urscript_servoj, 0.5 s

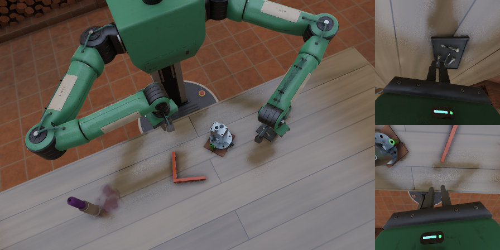R joints 89 41 -87 133 -89 92 -100, 394 -129 146, 0 0 -100, 21 -98 0, 18. L joints 85 45 -101 104 75 -100 -17, 545 301 37, -9 40 -91, -98 -22 0, 8. Torso joints 548. Camera 897 -158 1062, -45 10 -88, 39 92 -9
servoj([1.5527, 0.7205, -1.5257, 2.3276, -1.5585, 1.6052, -1.7482]) # right
rq_move(214) # right
servoj([1.4792, 0.7878, -1.7623, 1.8183, 1.3159, -1.7444, -0.2952]) # left
rq_move(236) # left
set_torso([0.548])

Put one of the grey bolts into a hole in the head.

servoj([1.4534, 0.7815, -1.7720, 1.8097, 1.2916, -1.7219, -0.2967]) # left
rq_move(234) # left
